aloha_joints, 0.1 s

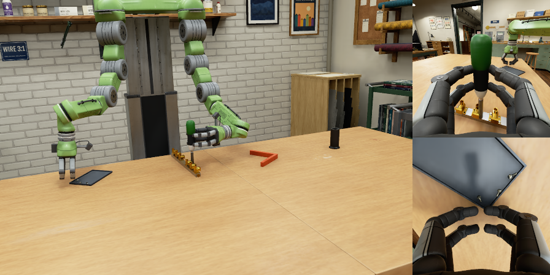R joints 32 5 35 54 31 -111 6, 470 -467 781, 0 -11 -99, 100 -4 0, 8, tips 18 -12 130, 18 12 131, -18 12 131, -18 -11 130. L joints 7 7 21 42 124 -97 9, 560 7 890, 29 -96 2, -96 -29 -2, 21, tips 19 18 145, 18 -19 145, -18 -19 145, -18 19 145. Torso joints 733. Base. Camera 1858 -417 1242, -91 34 -25, 36 93 -5
[0.121, 0.128, 0.364, 0.741, 2.159, -1.691, 0.152, 0.17, 0.019, 0.018, 0.145, 0.018, -0.019, 0.145, -0.018, -0.019, 0.145, -0.018, 0.019, 0.145, 0.555, 0.091, 0.605, 0.947, 0.537, -1.936, 0.106, 0.06, 0.018, -0.012, 0.130, 0.018, 0.012, 0.131, -0.018, 0.012, 0.131, -0.018, -0.011, 0.130, 0.733, 0.000, 0.000, 0.000]

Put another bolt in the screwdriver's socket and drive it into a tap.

[0.122, 0.130, 0.361, 0.736, 2.154, -1.693, 0.153, 0.05, 0.019, -0.012, 0.129, 0.017, 0.024, 0.118, -0.019, 0.024, 0.118, -0.019, -0.025, 0.117, 0.555, 0.092, 0.605, 0.945, 0.537, -1.936, 0.106, 0.06, 0.018, -0.012, 0.131, 0.018, 0.012, 0.131, -0.018, 0.012, 0.131, -0.018, -0.012, 0.131, 0.732, 0.000, 0.000, 0.000]
